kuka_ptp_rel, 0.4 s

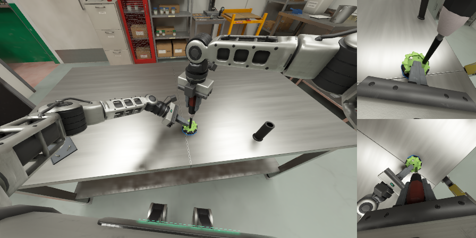R joints 94 15 -97 84 95 -84 97, 465 -18 191, 0 0 -100, -47 -88 0, 30. L joints 62 25 -91 62 138 -48 87, 489 -2 43, -7 -84 -54, -100 9 0, 0. Torso joints 413. Base. Head 5 50. Camera 116 7 522, 64 6 -77, 9 -100 0

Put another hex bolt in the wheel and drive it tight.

R: PTP_REL {A1 -0.26, A2 -0.10, A3 -0.12, A4 -0.11, A5 -0.22, A6 0.21, A7 0.01}
R: GRIP(19.8)
